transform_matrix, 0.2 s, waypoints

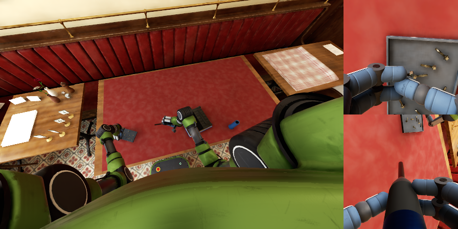R 421 -40 938, 32 71 -63, 34 54 77, 19, tips 0 -18 128, 12 19 130, -12 17 129. L 453 337 792, -11 6 -99, 84 -52 -13, 0, tips 0 2 128, 12 -3 130, -12 -3 130. Base. Camera 94 -14 1737, 43 -10 -90, -23 -97 0
right matrix: -0.884 0.344 0.315 0.421 0.461 0.535 0.708 -0.040 0.075 0.771 -0.632 0.938; gripper: 0.019; thumb: 0.000 -0.018 0.128; index: 0.012 0.019 0.130; middle: -0.012 0.017 0.129
left matrix: 0.524 0.844 -0.112 0.453 0.851 -0.521 0.061 0.337 -0.007 -0.127 -0.992 0.792; gripper: 0.000; thumb: 0.000 0.002 0.128; index: 0.012 -0.003 0.130; middle: -0.012 -0.003 0.130
base: 0.000 0.000 0.000

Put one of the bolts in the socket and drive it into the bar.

right matrix: -0.884 0.345 0.315 0.420 0.461 0.536 0.707 -0.038 0.075 0.771 -0.633 0.938; gripper: 0.004; thumb: 0.000 0.001 0.116; index: 0.012 0.002 0.122; middle: -0.012 0.002 0.121
left matrix: 0.696 0.718 0.009 0.454 0.718 -0.696 0.018 0.302 0.019 -0.006 -1.000 0.803; thumb: 0.000 0.000 0.127; index: 0.012 -0.001 0.129; middle: -0.012 0.000 0.129
